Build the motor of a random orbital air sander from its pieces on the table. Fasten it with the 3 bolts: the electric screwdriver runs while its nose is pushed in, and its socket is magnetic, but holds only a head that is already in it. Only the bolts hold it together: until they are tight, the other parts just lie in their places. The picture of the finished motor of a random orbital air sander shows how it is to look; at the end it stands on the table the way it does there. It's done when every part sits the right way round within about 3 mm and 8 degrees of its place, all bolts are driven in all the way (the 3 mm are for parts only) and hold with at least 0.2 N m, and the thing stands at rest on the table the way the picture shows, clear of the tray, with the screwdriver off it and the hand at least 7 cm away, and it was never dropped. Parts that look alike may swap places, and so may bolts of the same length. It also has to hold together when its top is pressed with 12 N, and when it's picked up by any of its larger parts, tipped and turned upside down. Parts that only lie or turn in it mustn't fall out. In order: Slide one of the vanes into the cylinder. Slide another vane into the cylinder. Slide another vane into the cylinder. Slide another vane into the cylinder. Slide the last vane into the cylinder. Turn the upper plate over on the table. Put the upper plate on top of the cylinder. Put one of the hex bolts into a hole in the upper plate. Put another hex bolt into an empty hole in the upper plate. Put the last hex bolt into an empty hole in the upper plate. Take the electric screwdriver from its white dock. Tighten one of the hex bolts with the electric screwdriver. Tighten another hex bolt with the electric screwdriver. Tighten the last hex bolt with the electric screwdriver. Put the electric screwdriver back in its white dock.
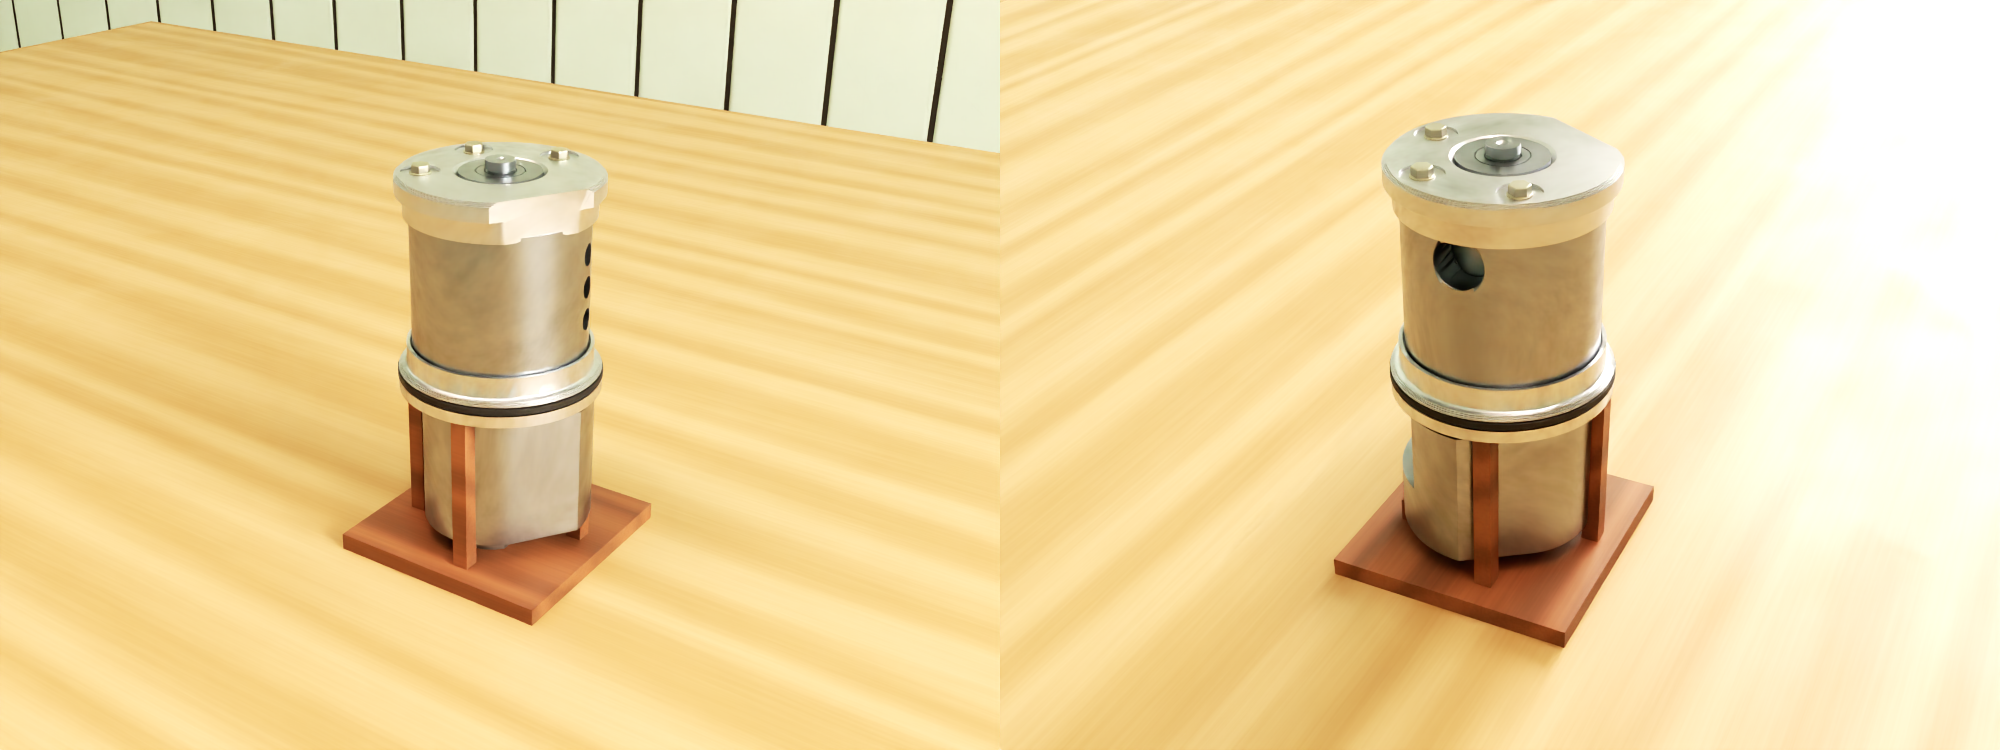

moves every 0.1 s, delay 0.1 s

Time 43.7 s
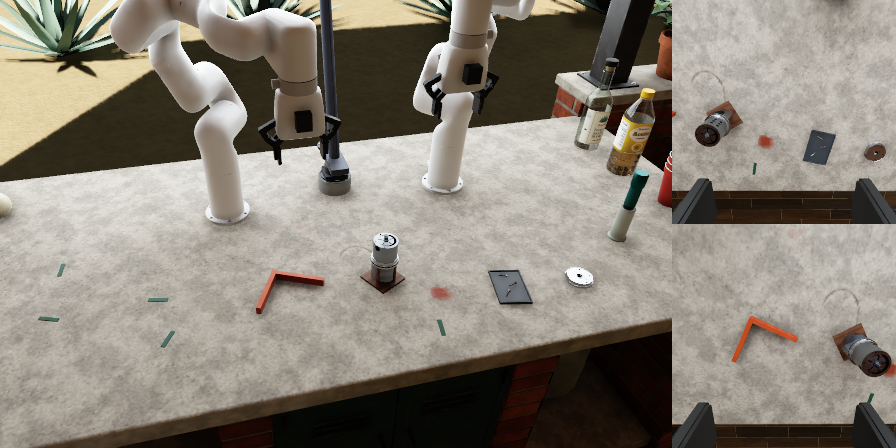C537 R481651506500600500597500525089e394596568 L566637533500600500597500525089e601597630

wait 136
R500500500500500500460
R498500503501500500460
R495501508503500501460
R488501517507500502500
R482503525510500503460
R476505526512503502460
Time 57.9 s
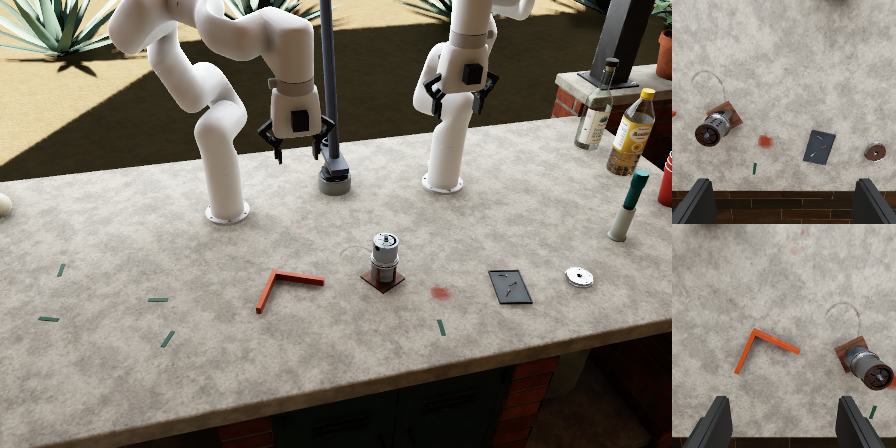C537 R477651510498600506597500525066e393596568 L566637533500600500597500525089e601597630

R470510524513506503460
R467515512512512502464
R465521501510517502500
R461525490509521501500
R461525483507523500500
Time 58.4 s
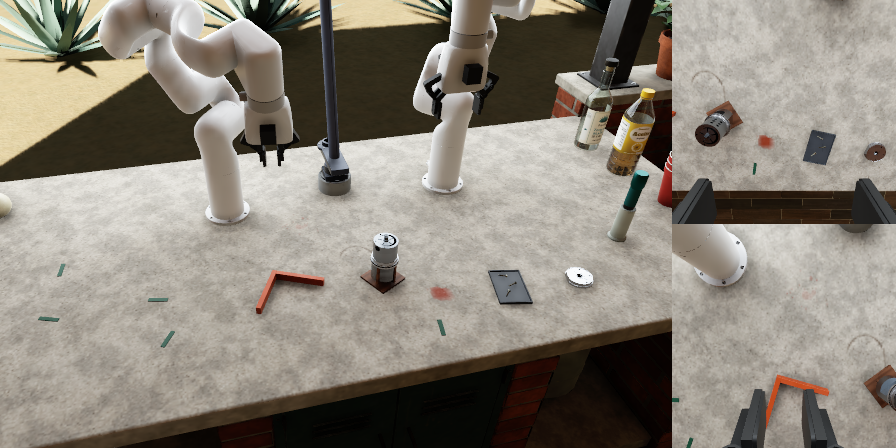C537 R461659517499597526600500506021e385600573 L566637533500600500597500525089e601597630

R459527479506524499500
R460528478505523499500
R460529478505524499500
R460530478505525499500
R462528480505524498500
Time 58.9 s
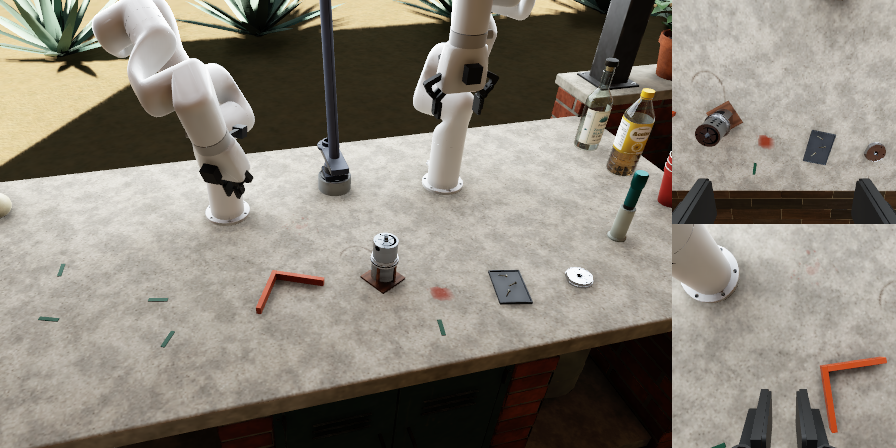C537 R438675505515593535591500459017e385601579 L566637533500600500597500525089e601597630

R460526479504524497500
R460525480503524497500e505497497
R458528480503524497500
R459530481503524496500
R460529481503525496500
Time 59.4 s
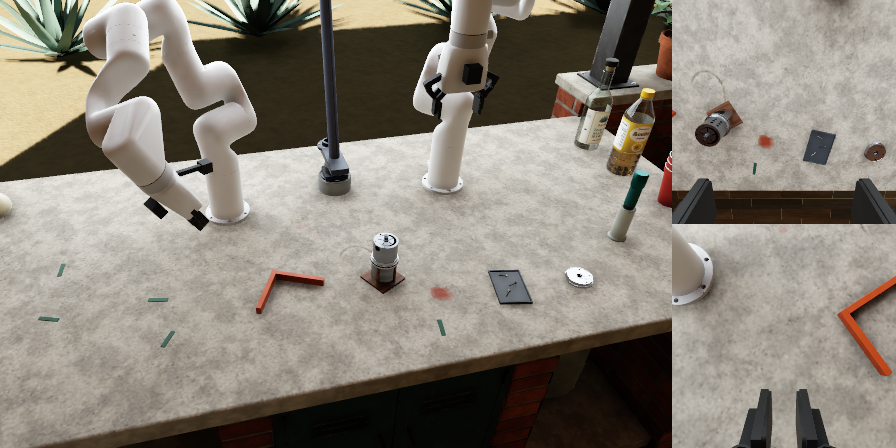C537 R419688495533589532569500427017e388599577 L566637533500600500597500525089e601597630

R462527481503524496500
R460526479502524495500e504497474
R459525477501524495500
R458526477501525495500
R463527480501523496500
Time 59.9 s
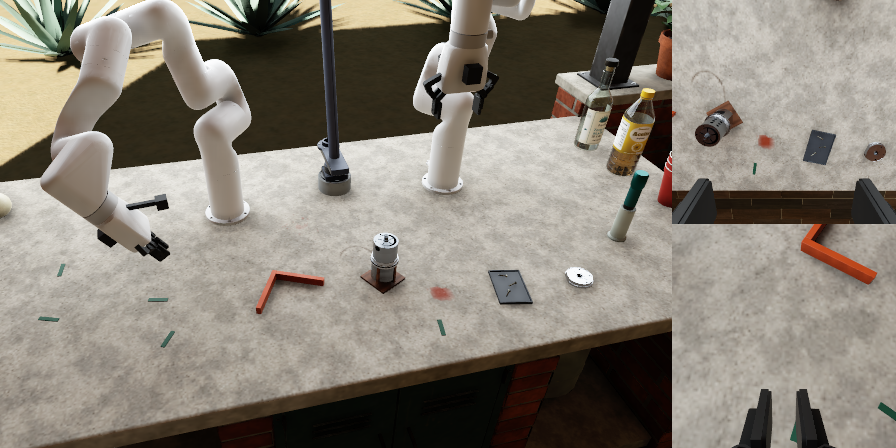C537 R396703483554583515527500404017e387599564 L566637533500600500597500525089e601597630

R467527484500520496500
R477525488499514497500
R482524492499510498500
R493518495500505500500
R497513498
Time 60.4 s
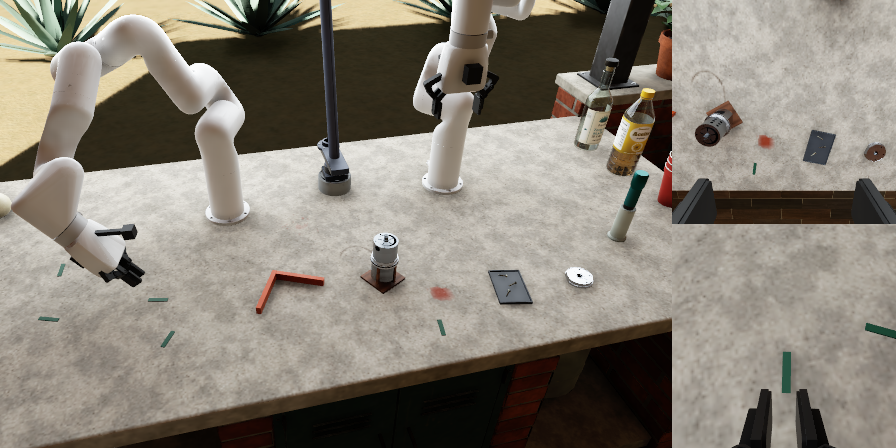C537 R384715478561580503504500400017e375607562 L566637533500600500597500525089e601597630

R500506499
hold
R500500500
hold
R500500500
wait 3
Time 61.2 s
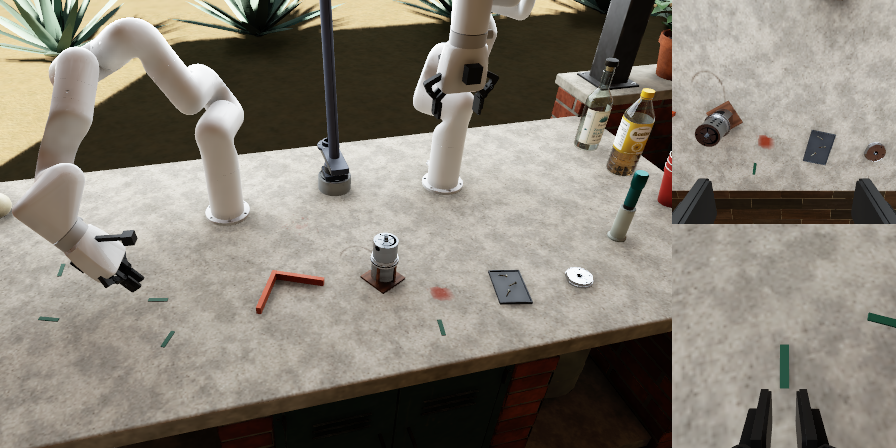C537 R384717478560580502503500400017e373608562 L566637533500600500597500525089e601597630

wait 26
R502501500
R505505500
R510509501
R513514501
R514516500499500500500e498503495
R512515500
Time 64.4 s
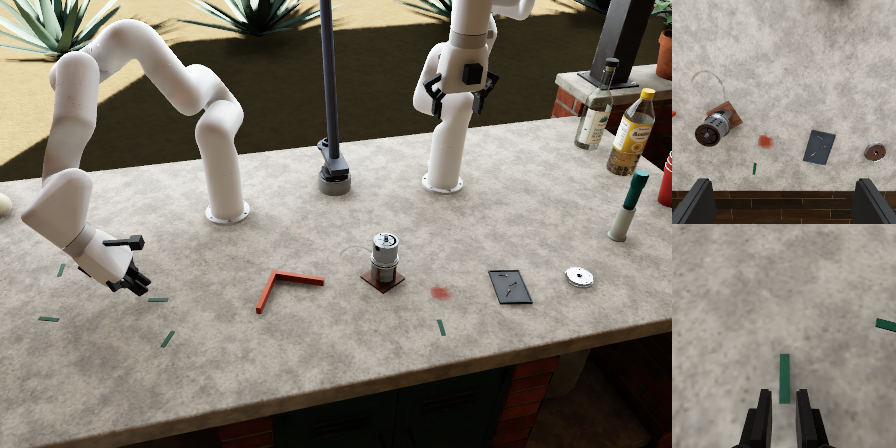C537 R388722478560580502503501400017e372609561 L566637533500600500597500525089e601597630

R508512500
R505509501
R502506500
R500504500
R500504500
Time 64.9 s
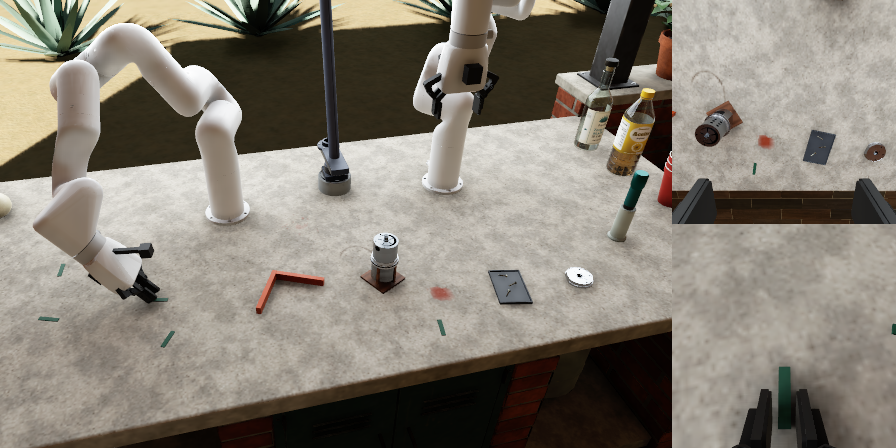C537 R391727479560580502503500400017e370611559 L566637533500600500597500525089e601597630

hold
R500502500
hold
R500503500500500500483
hold
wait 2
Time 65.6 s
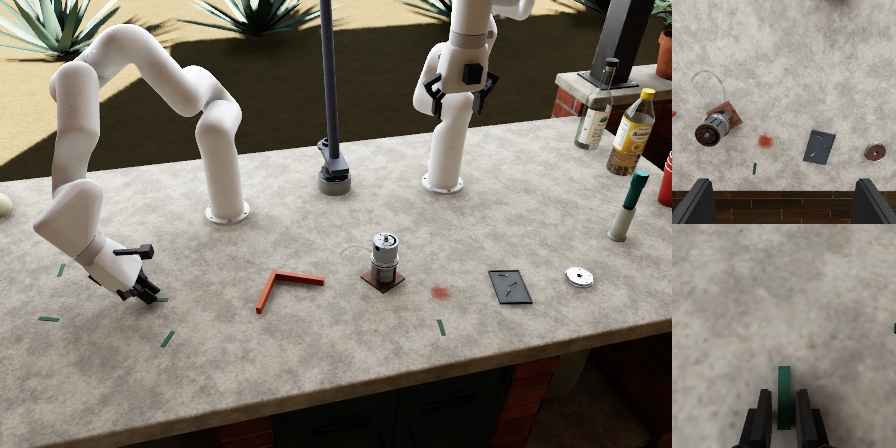C537 R391727478560580502503500400015e370612559 L566637533500600500597500525089e601597630

hold
hold
R501502501
R501500501
R501497501
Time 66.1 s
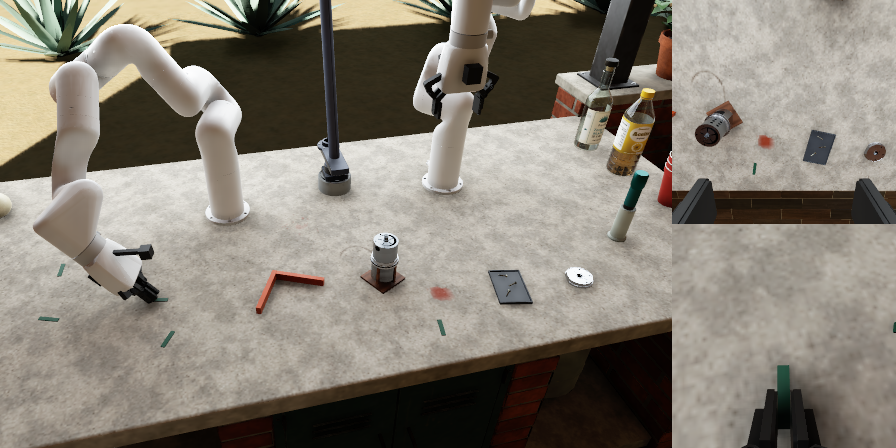C537 R391727478560580502503500400008e370612559 L566637533500600500597500525089e601597630

R501492500
R500490499
R500493500
hold
hold
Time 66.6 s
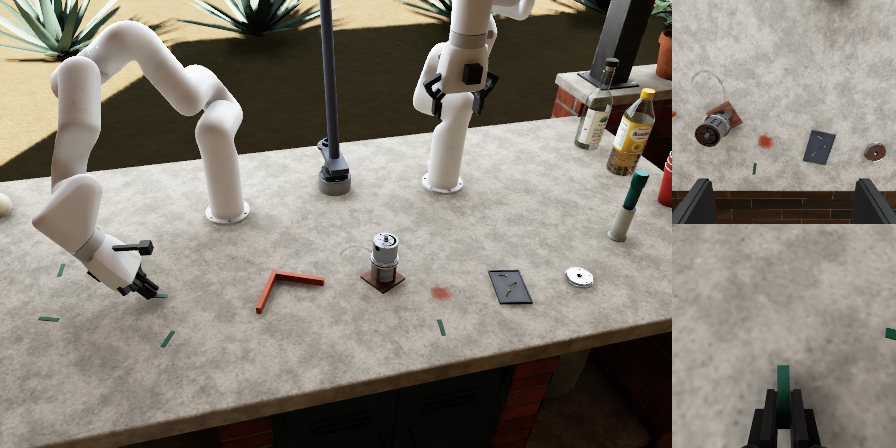C537 R391724478560580502503500400008e371610560 L566637533500600500597500525089e601597630

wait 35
L500500500500500500460
R501497500 L499501499500498500460
R503492500500500499500 L497502499501496499460
R509484501500500498500e509492504 L493504497502491497500
R516478503500499496500 L490506495502486496460
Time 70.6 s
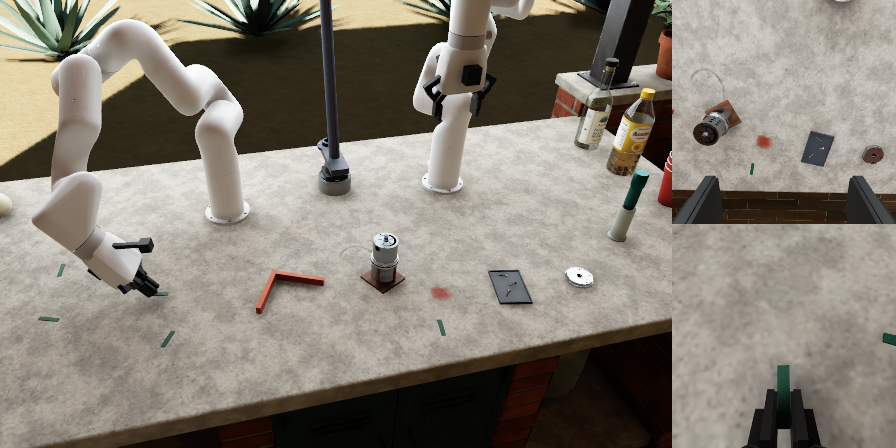C537 R392722479561579502503500400008e372609561 L565637533501600501596499529078e601597630

R526473504499499493500 L487508493504481495460
R535471506499499491500e512491514 L484509492505478495460
R543470507499498489500 L483510490505476495462
R547469506499498488500 L484511489506475495500
R546471506499499488500e504498515 L485511489506476496500
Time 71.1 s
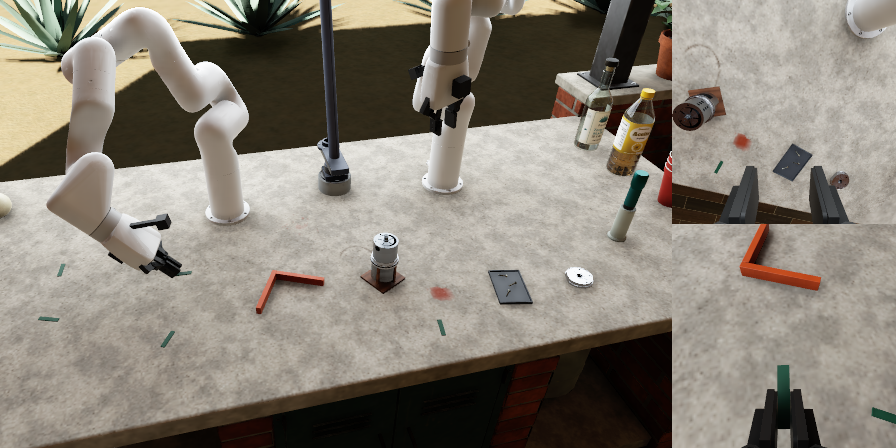C537 R409708481570571502505498400008e379604566 L558642528507599510577488562032e592593621

R547471505498498488500 L485510489507476497500
R546471504498498488500 L486509489507476498500
R544470503499498488500 L486511489507476498500
R545470504499498488500 L486511488507475498500
R546471504499498488500 L485512488508475499500
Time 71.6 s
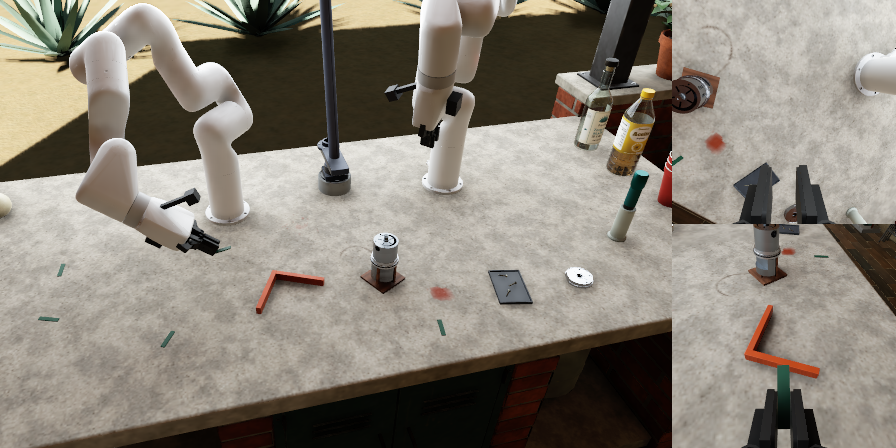C537 R433692483583556503508494400008e378604574 L550647523505597525543475587017e582591607

R546474505499498488500 L486512488508475500500
R548475507499498489500 L488511489507475500500
R550480508499498490500e490507496 L488510490507475501500
R549487505499498491500 L488510490507475502500
R551496504499498492500 L488510489507475503500
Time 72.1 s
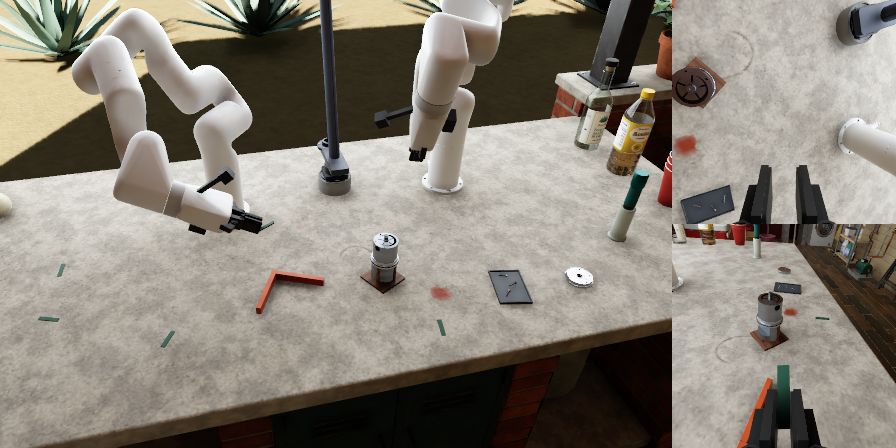C537 R458680487592540507511491401008e373609575 L543653517490592538501462593017e577592595

R554502504499498493500 L487511489507475503500
R554506506499499494500 L489509489507475504500
R554506507498499495500 L489509489506475505500
R555506510498499495500 L489510489506474505500
R552505509499499495500 L489510489505475506500
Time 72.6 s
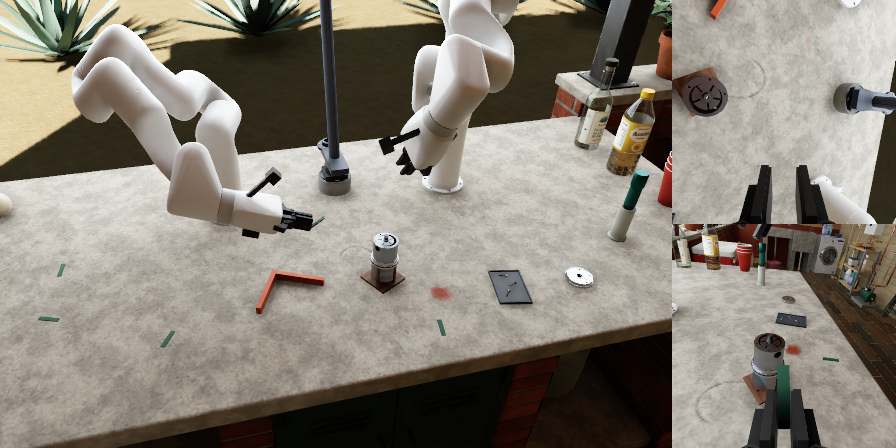C537 R486681490595529510514488402008e368613557 L537658511467586539464450579017e576593590

R546505508499499496500 L492511489505474506500
R540503506499500497500 L492510490504474506500
R527501504e506512472 L491511492504474507500
R517499502 L491511492503474507500
R507498499499500500500 L491510493502474507500
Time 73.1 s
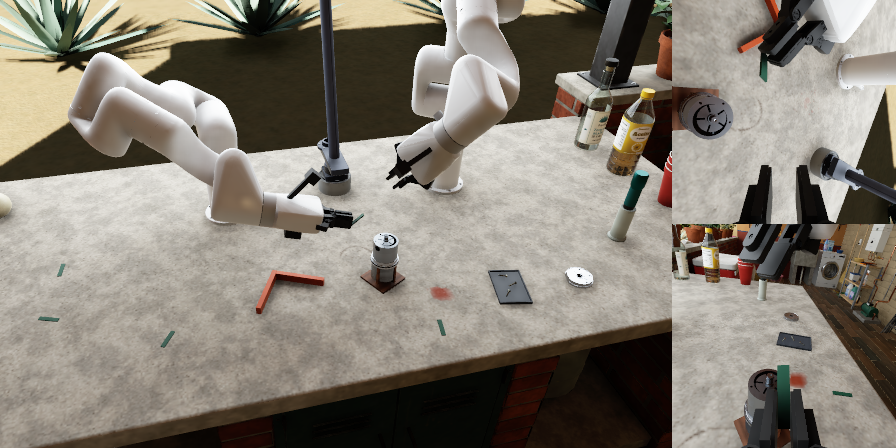C537 R505682494597523511515486402008e369623534 L532663505443578525439439551017e578593592

L489509493501474507500
R500500500500500500500 L490510493501474508500
L489511494501474508500
L489511495500475507500
L489511496499477506500
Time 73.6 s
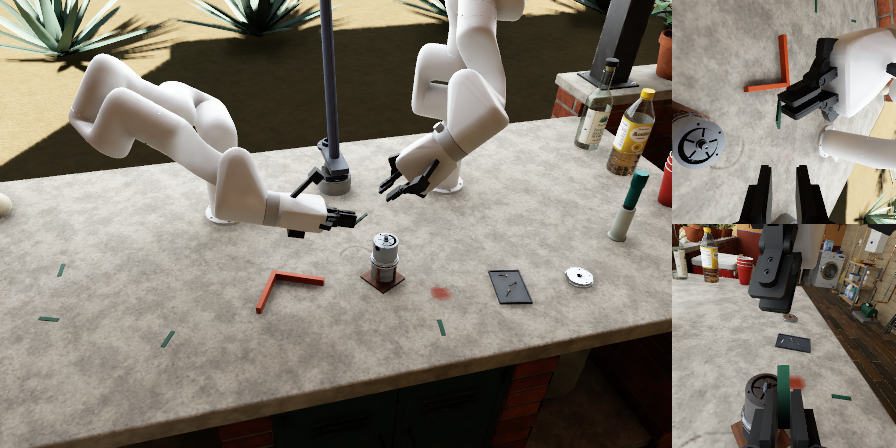C537 R507682494597523511515486402008e370623533 L527669501427569498432429517017e581591602

L489511496498481505500
L489511497498486504500
L489510498499492502500
L492507498
L494504499499499500500
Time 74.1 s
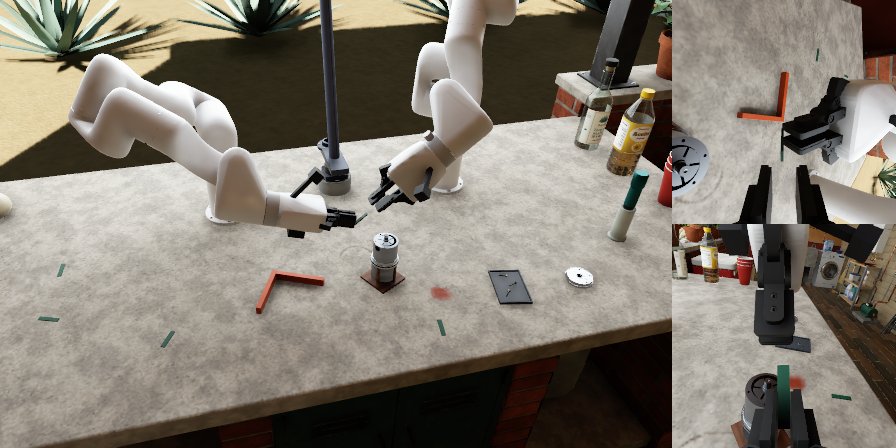C537 R507682494597523512515486402008e370623533 L522674499426564478435424501017e582591606

hold
hold
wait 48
L499501500
L497504500
L494507500
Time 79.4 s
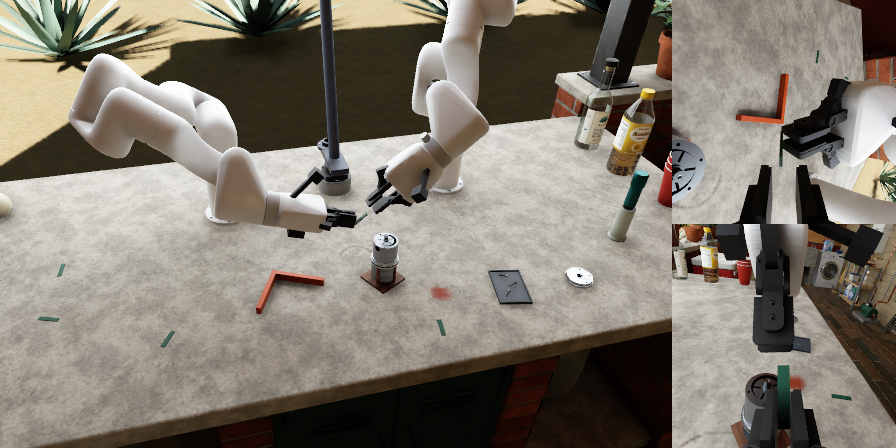C537 R507682494597523511515486402008e370623533 L521675499426563477435424501017e582591606

L492509500
L492508499
L494506498
L496504498
hold
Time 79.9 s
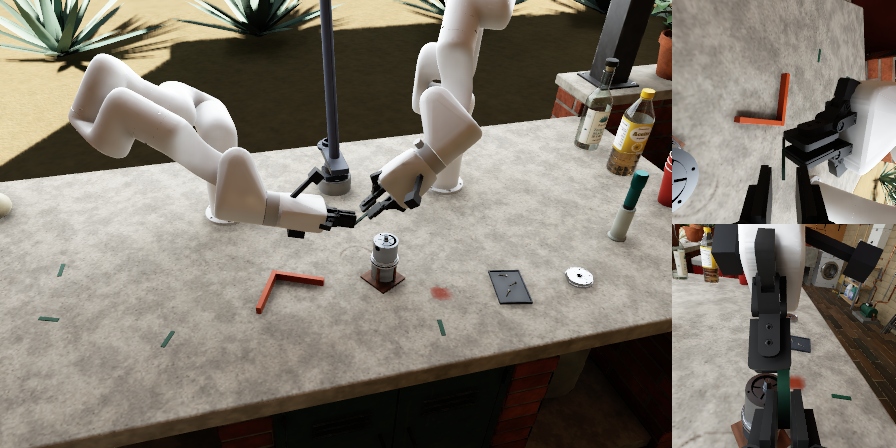C537 R507682494597523511515486402008e370623533 L518679499426563477435424501017e580591602

L498500499
L499500499500500500483
hold
hold
hold
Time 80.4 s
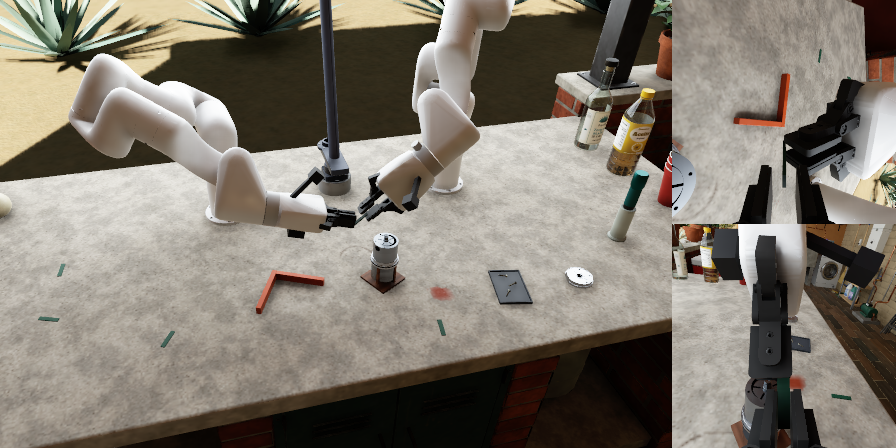C537 R507682494597523511515486402008e370623533 L517679498426563477435424501010e579591602

hold
hold
hold
hold
hold
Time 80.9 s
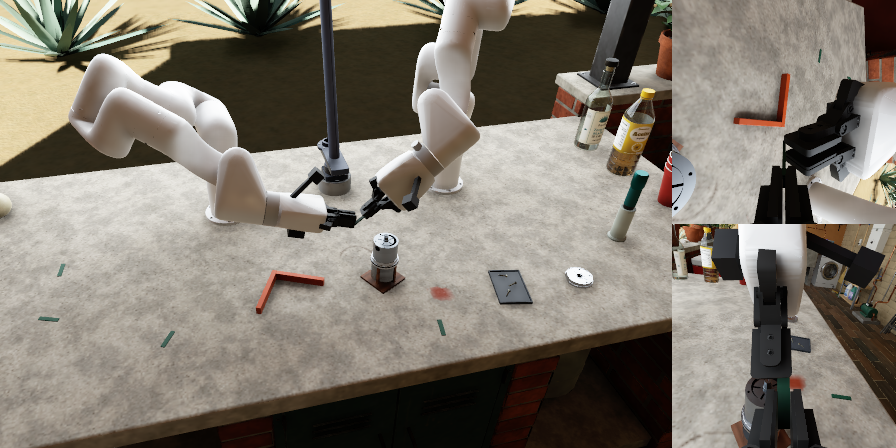C537 R507682494597523511515486402008e370623533 L517679498426563477435424501001e579591602

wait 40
R500500500500500500514
R500500500500500500508
hold
hold
hold
R497499499 L500499501
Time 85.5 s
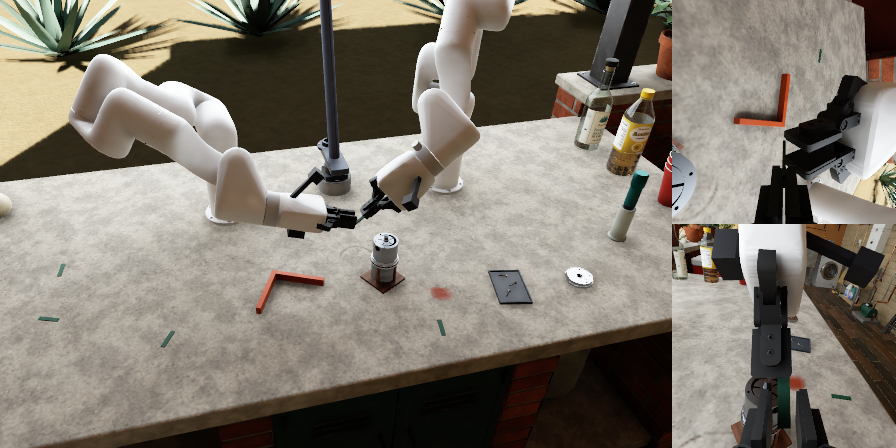C537 R507682494597523511515486402016e370623533 L517679498426563477435424501001e579591602

R493498498 L501498501
R484497496500499501500 L503497501500502499500
R476498493500497502500 L505497500501503498500
R466503486500494504500 L509497499501507496500
R459509480500490506500 L512498499501512494500
